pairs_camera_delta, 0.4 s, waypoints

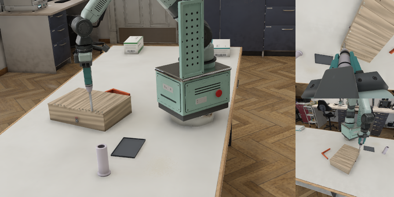R -247 -78 1706, 6 92 38, -11 -37 92, 32. Camera 772, -5 -93 -37

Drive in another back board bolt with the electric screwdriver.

position x=+1 y=+4 z=+3 rotation rx=-0.3 ry=+0.0 rz=+0.3 grip=-32
